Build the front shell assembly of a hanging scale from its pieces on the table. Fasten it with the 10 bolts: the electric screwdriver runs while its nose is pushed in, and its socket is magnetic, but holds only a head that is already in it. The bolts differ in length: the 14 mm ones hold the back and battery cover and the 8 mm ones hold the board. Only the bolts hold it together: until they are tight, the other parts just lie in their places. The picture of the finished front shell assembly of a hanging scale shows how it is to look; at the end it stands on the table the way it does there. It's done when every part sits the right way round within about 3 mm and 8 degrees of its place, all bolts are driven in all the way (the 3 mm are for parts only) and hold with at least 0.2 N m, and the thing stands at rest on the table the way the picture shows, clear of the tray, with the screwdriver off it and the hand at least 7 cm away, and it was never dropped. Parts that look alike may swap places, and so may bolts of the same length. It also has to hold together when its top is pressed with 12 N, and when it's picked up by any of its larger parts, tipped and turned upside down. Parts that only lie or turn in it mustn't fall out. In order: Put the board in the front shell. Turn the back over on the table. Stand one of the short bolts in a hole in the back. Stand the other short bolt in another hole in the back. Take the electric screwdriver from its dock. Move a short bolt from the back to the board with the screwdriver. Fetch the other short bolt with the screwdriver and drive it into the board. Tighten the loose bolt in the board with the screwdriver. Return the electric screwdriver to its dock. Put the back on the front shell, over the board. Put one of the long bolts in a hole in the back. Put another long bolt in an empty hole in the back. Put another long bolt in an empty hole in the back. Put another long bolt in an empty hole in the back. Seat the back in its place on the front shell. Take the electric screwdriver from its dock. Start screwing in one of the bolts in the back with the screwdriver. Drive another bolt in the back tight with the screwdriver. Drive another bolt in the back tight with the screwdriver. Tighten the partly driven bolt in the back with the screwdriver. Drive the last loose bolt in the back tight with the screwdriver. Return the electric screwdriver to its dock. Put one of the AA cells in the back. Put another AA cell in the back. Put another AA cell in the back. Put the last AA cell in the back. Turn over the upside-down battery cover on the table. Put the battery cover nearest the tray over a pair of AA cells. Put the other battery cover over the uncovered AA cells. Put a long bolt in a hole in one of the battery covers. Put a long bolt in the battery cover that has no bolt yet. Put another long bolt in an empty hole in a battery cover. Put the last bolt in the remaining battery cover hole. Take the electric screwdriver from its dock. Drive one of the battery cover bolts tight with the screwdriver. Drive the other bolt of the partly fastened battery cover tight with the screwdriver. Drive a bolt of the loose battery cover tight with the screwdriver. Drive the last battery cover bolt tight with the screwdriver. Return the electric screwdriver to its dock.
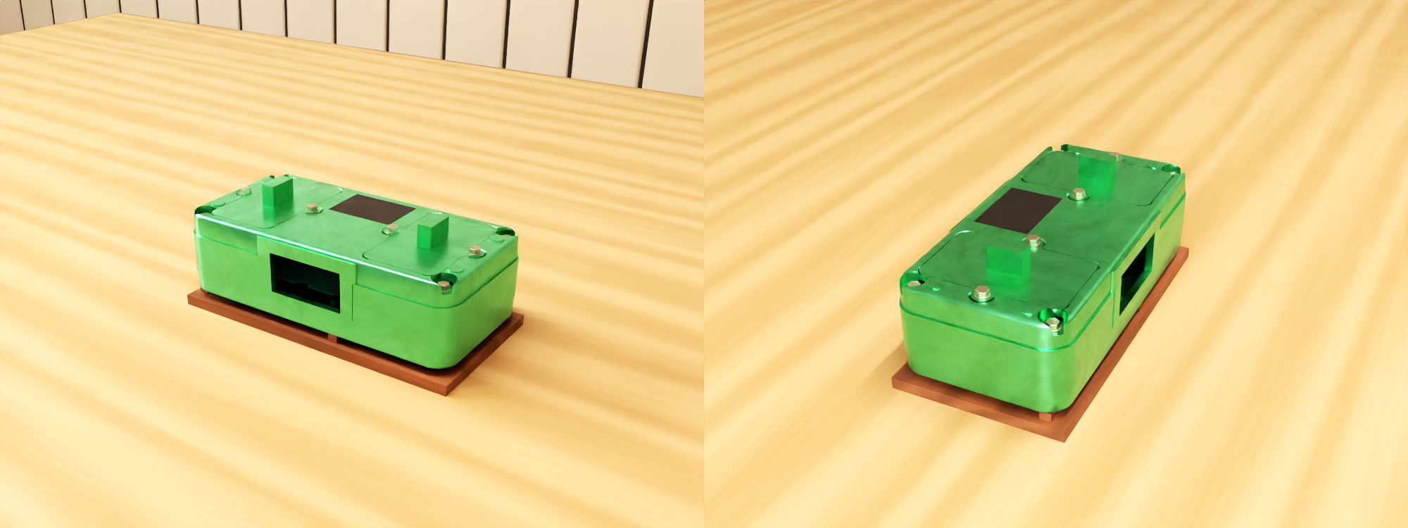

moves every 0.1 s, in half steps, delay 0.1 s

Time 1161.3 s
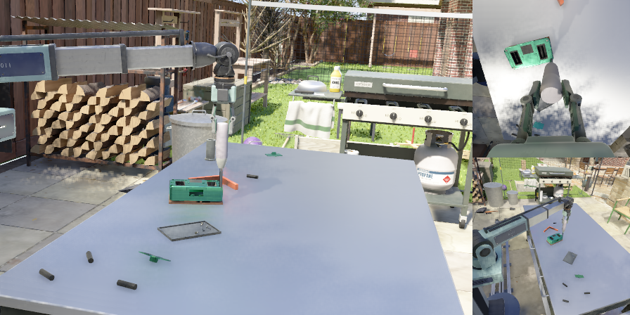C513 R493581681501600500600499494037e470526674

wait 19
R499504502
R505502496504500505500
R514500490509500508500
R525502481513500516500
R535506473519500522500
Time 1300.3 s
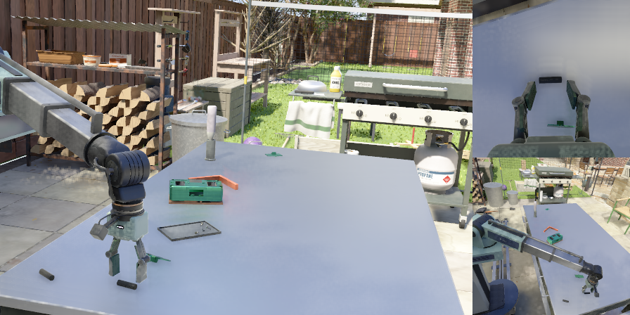C513 R451634530501600500408501540056e433573547

R498512499
hold
hold
hold
hold
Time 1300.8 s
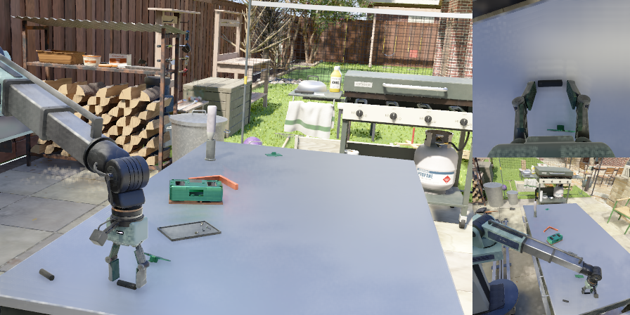C513 R450636530502600500408502540056e433575547

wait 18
R500500500500500500484
hold
hold
hold
hold
R500500500500500500495
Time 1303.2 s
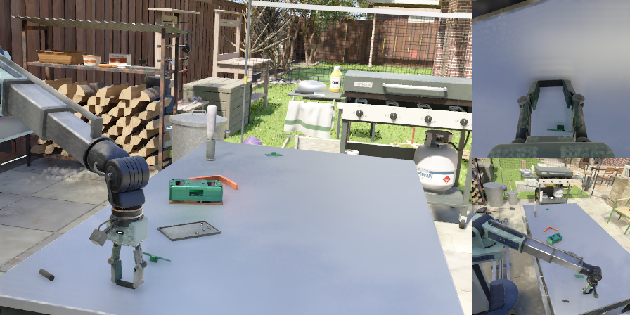C513 R450636530502600500408502540043e433575547

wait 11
R500492500
R500484500
R501470503
R502460508500502500500
R502458526500506500500
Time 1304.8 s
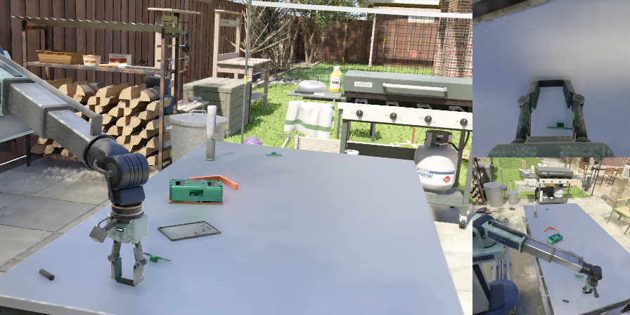C513 R450634530502600500408502540043e433573547

R503460546500510500500
R506466574500514500500
R507470597500518500500
R509474615500522500500
R510476625500524500500
